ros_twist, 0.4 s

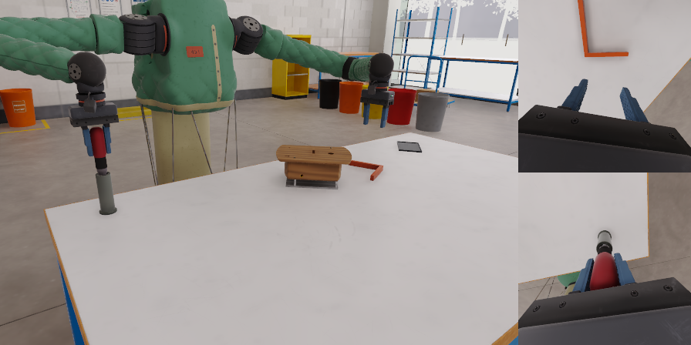R 534 -514 183, 0 0 -100, -2 -100 0, 35. L 665 440 170, 0 0 -100, -98 -18 0, 59. Camera 1578 -705 477, -78 53 -34, 56 83 1

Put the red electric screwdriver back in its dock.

right_twist: {linear: {x: -0.001, y: 0.001, z: -0.014}, angular: {x: 0.00, y: 0.00, z: 0.00}}
right_gripper: {position: 0.025}
left_twist: {linear: {x: 0.000, y: 0.000, z: 0.000}, angular: {x: 0.00, y: 0.00, z: 0.00}}
left_gripper: {position: 0.059}
